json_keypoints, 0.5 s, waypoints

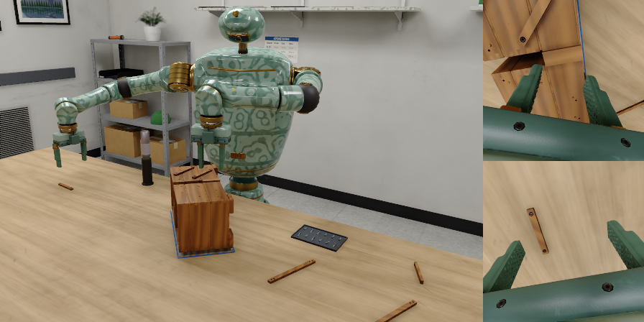R 227 -663 93, 0 0 -100, -89 45 0, 100. L 511 -21 220, 0 -1 -100, 1 100 -1, 50. Base. Camera 1657 259 626, -94 -15 -32, -17 99 2
{"right": {"points": [226.4, -662.3, 212.9, 280.3, -689.7, 93.2, 173.5, -635.4, 92.7]}, "left": {"points": [510.5, -20.1, 339.7, 511.5, 14.5, 219.6, 510.5, -55.8, 219.9]}, "base": [0.0, 0.0, 0.000]}

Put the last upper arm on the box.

{"right": {"points": [271.2, -667.7, 223.0, 308.2, -686.6, 103.2, 235.3, -649.6, 102.8]}, "left": {"points": [510.5, -19.9, 339.4, 511.4, 14.7, 219.2, 510.4, -55.7, 219.5]}, "base": [-0.1, 0.0, 0.000]}
